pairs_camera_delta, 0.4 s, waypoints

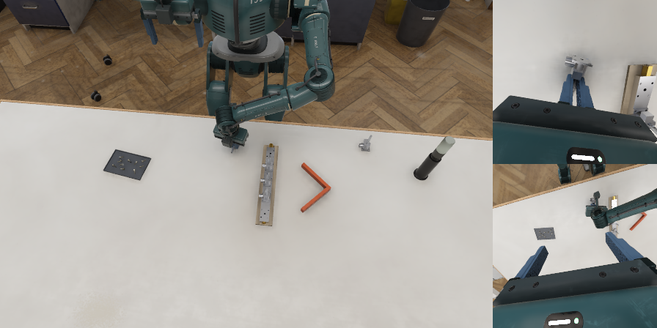R -175 -316 842, 3 51 86, 99 9 -9, 110. L -43 -71 1226, 10 34 93, 93 31 -22, 8. Base. Camera 1035, -3 -52 -86

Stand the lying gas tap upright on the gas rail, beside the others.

R: position x=+0 y=+0 z=+0 | L: position x=-1 y=-16 z=-28 grip=-8
